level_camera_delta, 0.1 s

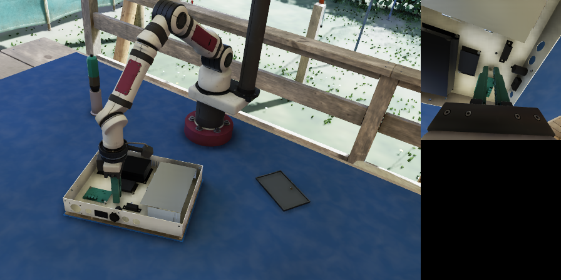R -180 737 735, 0 100 1, 2 1 -100, 12. Camera 768, 6 58 81, 100 -9 0

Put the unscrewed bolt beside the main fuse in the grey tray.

R500500500500551500500
